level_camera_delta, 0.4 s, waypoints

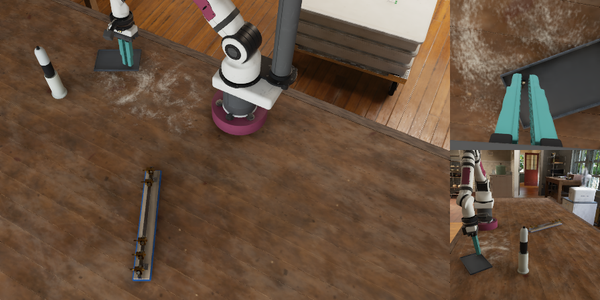R -325 1058 1045, -6 99 -13, -90 1 43, 9. Camera 1848, -1 84 55, 100 1 0

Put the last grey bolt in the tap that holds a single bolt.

R500509498501499500501
